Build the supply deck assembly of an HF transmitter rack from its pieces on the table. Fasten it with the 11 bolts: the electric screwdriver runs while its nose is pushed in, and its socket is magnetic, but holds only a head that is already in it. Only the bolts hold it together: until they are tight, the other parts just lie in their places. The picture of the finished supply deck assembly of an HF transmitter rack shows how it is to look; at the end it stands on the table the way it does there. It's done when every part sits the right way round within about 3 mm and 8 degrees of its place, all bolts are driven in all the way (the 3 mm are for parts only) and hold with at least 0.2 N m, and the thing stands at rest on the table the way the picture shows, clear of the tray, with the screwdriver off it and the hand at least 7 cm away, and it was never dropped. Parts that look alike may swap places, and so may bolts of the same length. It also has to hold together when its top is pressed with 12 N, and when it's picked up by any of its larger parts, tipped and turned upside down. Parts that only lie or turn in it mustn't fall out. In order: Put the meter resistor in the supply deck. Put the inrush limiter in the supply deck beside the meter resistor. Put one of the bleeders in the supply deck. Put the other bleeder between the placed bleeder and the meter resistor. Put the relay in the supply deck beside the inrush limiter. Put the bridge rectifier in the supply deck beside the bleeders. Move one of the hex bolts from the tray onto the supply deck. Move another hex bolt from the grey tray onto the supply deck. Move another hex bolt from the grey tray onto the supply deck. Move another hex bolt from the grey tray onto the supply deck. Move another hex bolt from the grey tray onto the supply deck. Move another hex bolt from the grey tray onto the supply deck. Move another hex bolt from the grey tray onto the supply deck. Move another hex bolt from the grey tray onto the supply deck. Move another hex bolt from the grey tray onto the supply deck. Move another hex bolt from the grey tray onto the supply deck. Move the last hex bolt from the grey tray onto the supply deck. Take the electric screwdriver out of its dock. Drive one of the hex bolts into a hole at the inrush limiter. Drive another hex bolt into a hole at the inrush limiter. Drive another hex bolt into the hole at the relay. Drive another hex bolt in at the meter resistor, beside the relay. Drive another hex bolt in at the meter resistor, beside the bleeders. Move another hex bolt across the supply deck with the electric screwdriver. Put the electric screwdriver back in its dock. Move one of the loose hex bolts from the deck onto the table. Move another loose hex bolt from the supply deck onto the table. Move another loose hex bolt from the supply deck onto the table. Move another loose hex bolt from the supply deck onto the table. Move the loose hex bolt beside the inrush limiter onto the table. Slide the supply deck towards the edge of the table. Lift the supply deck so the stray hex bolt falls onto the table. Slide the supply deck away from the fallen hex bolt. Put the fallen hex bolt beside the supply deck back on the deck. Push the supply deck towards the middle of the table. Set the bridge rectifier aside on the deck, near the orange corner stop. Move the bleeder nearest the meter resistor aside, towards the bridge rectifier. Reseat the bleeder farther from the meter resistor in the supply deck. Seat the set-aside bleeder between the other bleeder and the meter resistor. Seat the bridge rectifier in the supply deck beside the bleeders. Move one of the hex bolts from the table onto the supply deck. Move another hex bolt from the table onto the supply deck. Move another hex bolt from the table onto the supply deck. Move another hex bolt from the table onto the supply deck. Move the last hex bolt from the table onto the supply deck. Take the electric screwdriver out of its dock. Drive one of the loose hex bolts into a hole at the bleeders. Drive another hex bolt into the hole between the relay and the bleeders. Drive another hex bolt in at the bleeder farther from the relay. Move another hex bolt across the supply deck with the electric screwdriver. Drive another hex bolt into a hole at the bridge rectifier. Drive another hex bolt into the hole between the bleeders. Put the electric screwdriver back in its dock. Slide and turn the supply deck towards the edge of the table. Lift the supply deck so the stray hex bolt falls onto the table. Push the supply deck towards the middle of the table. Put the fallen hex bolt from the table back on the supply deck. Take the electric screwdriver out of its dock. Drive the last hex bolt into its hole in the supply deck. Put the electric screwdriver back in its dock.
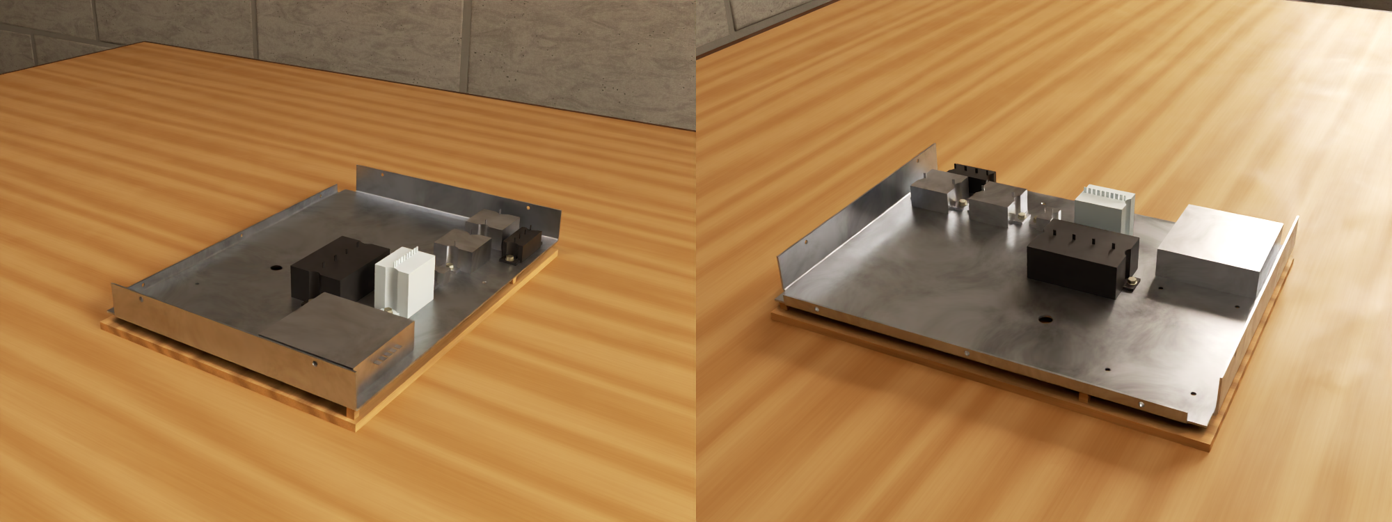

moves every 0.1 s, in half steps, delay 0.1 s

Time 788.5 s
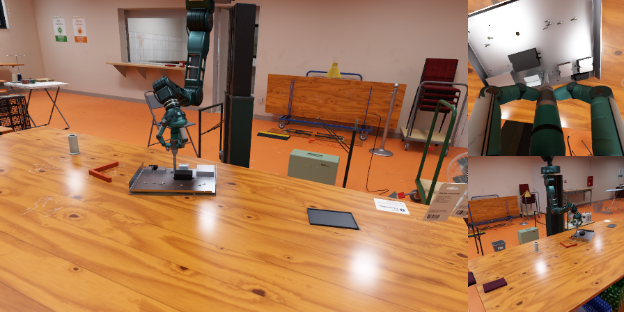C520 R447595527499600499425500567024t500480636i519511636m483510636e454554600

R502498496i485483485m511484488
R506500501i485483485m511484488
R501500504i485483485m511484488
R497498505i485483485m511484488
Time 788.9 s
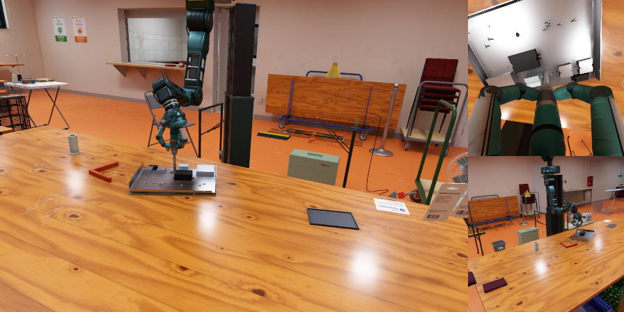C520 R447595526499600499425500567024t500480636i519511636m483510636e454554599

R496500501i485483485m511484488
R498500494i485483485m511484488
R499502496i485483485m511484488
R500502500i485483485m511484488
